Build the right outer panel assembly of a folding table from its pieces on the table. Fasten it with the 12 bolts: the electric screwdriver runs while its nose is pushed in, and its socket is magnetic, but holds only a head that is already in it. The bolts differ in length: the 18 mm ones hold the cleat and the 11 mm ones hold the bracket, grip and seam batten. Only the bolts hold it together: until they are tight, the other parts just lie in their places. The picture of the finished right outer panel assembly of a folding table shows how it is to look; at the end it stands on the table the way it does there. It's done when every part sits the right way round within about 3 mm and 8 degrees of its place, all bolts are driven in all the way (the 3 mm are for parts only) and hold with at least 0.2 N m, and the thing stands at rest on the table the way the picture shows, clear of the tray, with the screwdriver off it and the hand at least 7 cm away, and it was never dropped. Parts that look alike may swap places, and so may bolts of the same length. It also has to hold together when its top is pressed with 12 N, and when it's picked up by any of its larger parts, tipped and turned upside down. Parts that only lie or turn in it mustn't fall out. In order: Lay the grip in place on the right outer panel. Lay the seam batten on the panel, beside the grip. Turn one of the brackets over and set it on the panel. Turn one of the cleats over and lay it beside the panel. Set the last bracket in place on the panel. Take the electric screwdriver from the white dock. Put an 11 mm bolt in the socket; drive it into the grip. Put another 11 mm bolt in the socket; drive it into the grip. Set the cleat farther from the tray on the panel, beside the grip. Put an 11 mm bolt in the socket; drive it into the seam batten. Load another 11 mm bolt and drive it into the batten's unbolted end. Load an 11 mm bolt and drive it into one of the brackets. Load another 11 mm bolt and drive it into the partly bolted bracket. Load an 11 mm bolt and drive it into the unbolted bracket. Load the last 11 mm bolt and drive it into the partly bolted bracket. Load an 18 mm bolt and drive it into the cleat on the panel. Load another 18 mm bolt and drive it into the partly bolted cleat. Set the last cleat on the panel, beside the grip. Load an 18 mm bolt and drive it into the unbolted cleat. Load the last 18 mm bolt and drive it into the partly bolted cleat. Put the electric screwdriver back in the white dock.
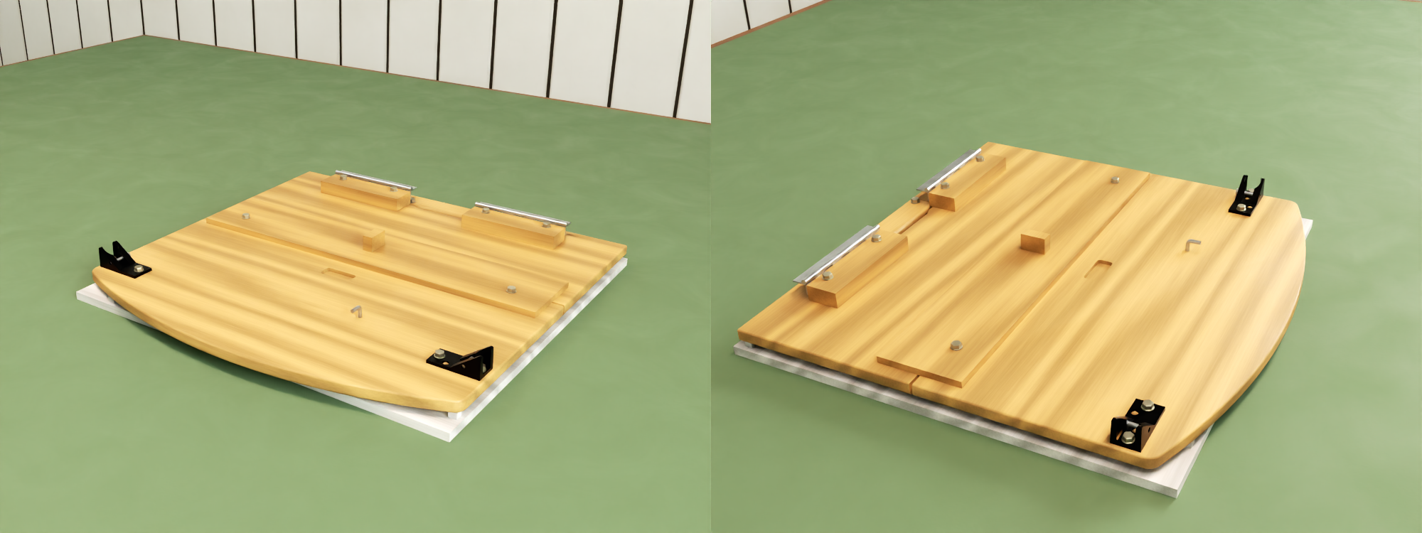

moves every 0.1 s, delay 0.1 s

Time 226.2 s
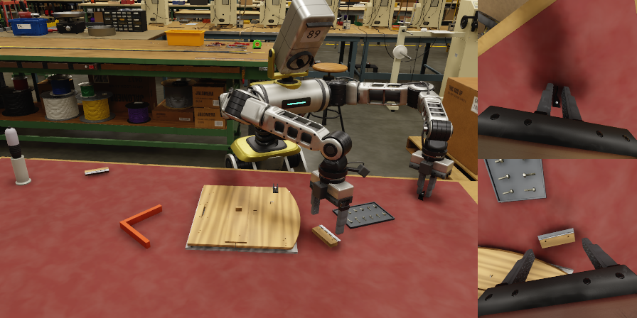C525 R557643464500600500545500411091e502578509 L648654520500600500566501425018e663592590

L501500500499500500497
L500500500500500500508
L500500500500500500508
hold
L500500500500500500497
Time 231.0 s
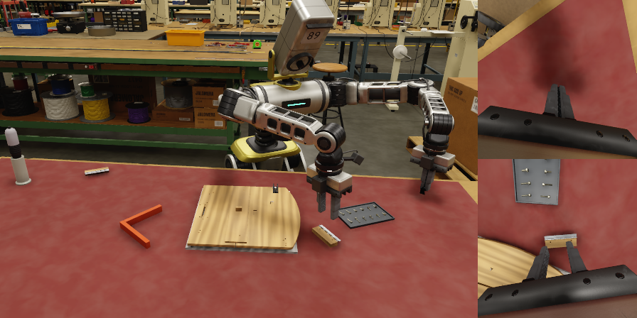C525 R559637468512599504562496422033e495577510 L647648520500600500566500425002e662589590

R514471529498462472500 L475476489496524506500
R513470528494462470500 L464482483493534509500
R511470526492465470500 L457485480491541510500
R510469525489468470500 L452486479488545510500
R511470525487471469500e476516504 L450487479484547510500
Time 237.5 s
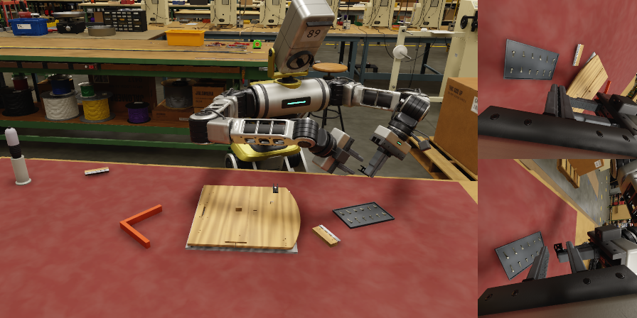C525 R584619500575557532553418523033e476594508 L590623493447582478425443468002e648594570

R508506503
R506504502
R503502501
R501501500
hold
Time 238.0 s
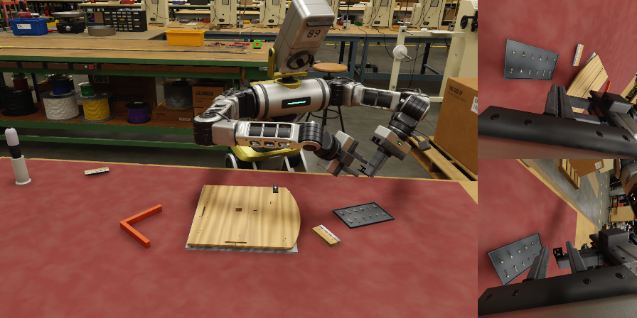C525 R587621501575557533552418524033e478595508 L590623493447582478425443468002e648594570

hold
R500500500500500500497
R500500500500500500496
hold
R500500500500500500497
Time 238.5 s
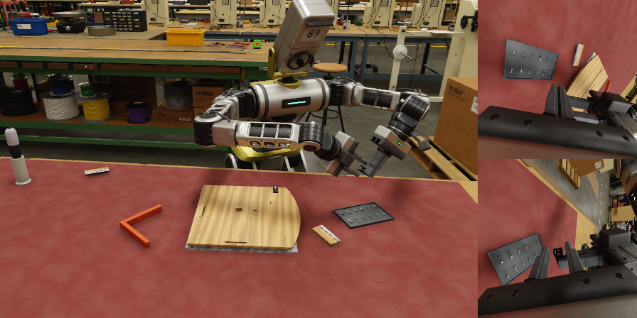C525 R587622501575557533552418524029e478595508 L590623493447582478425443468002e648594570

hold
R500500500500500500497
hold
R500500500500500500497
hold
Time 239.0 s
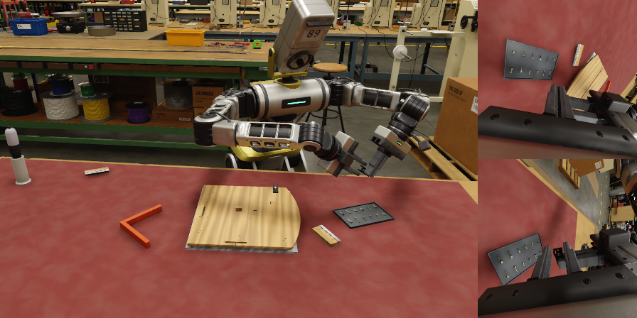C525 R587622501575557533552418524023e478595508 L590623493447582478425443468002e648594570

R500500500500500500497
hold
R500500500500500500497
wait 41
R500500500500500500492 L500500500499500500514
R500500500500500500492
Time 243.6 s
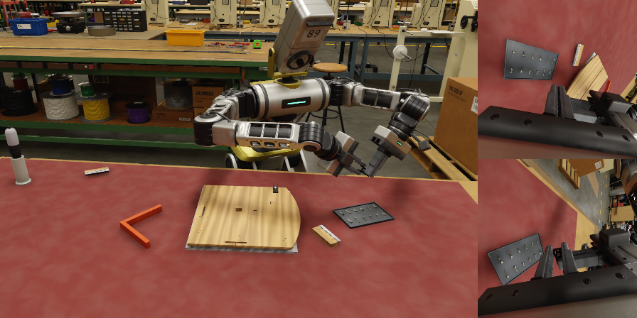C525 R588622501575557533552418524016e478595508 L590623493447582478425443468002e648594570

R500500500500500500492
hold
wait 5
L502497501
L504493502
L509486504
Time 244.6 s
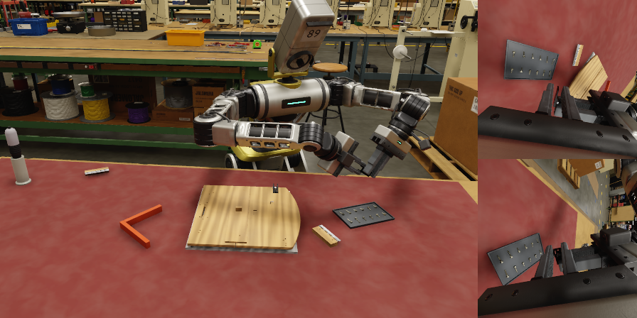C525 R587622501575557533552418524015e478595508 L591622493447582477425443468016e648594570

L514479506
L515477507
L512481506
R499500500 L508488504
R498500499498498500500 L505494503501500499500
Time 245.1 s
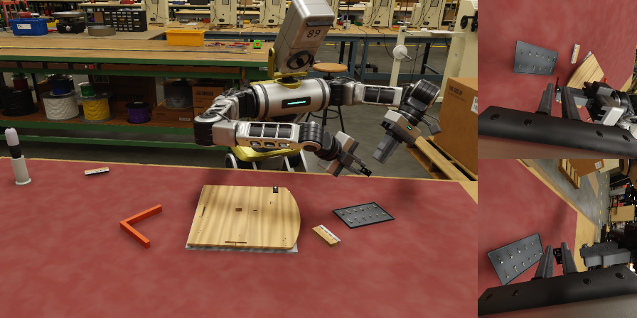C525 R587622501575557533552418524015e478595508 L597612497447582477425443468016e651590573

R492502493490493500500 L507495510500501495500
R483506485480486501500 L512492522499502490500
R474508478472479501500 L519487534499502486500
R468510473467473502500 L523484540499502483500
R465511470466468503500 L525482543499503482500
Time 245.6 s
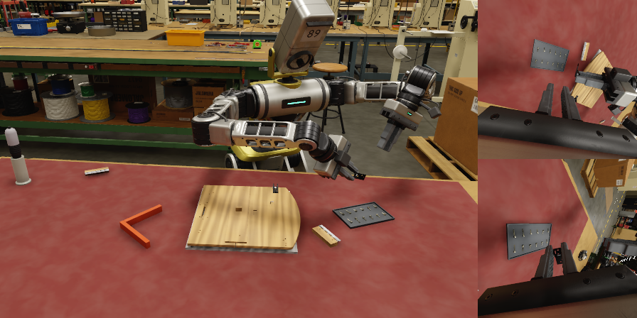C525 R579624493567568530541432561015e477595508 L604608508461589478416455470016e655586579

R464511469466466504500 L527482544499503481500e512479529
R464512469467463505500 L527481544500503481500
R462511468469460506500 L525480544501503482500
R463510468471459506500 L522482541501503483500
R465510470474459507500 L519485537502503484500e503482524
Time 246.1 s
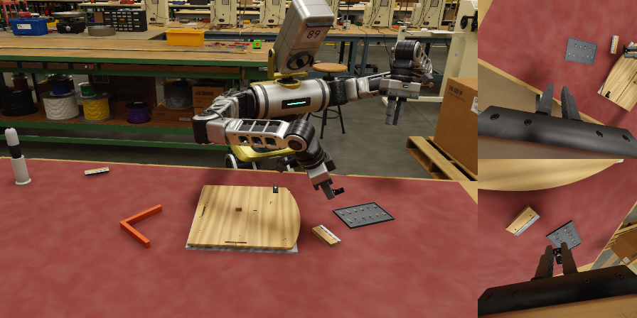C525 R559630476544587521485484598015e478594508 L617597531491597478404486476016e661576594

R465510470477457508500e509492499 L514489526502502489500e500482521
R464509468479454510500 L507494513501501495500
R465509467481453511500 L503499504501500498500
R465511468484454511500 Le499496502
R468512471488458511500
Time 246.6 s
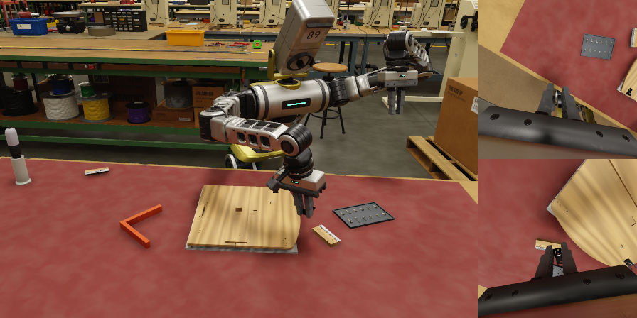C525 R540635459517598509417509555015e483591507 L622594541505598480403500477016e662570602

R472513474491462511500
R480517480493472509500
R488521488496484505500
R495518495498493502500
R499510498
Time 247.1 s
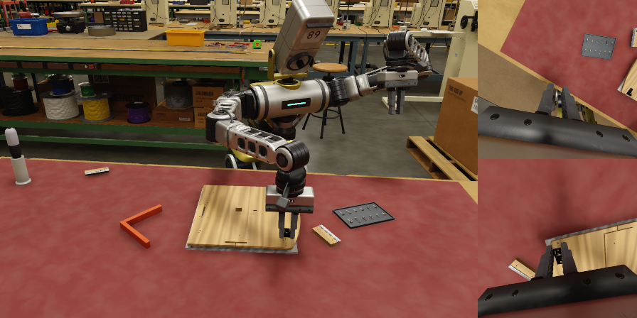C525 R529644448500600500400500507015e487593507 L622594541505598480403500477016e661569603

R501504500
hold
hold
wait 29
R500501500
R500502500501499500500
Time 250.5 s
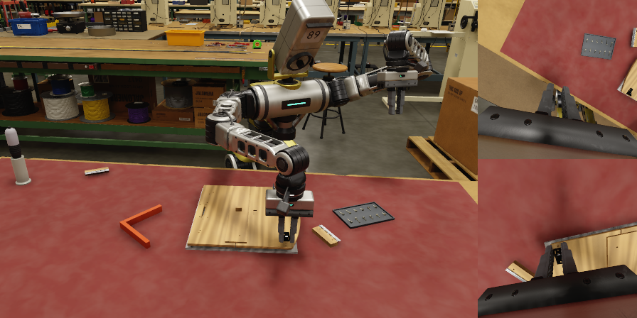C525 R529646448500600500400500506015e487594507 L622594541505598480403500477016e661569603

R500505500501499499500
R501509500
R500510500501500499500
R500508500
R500505500
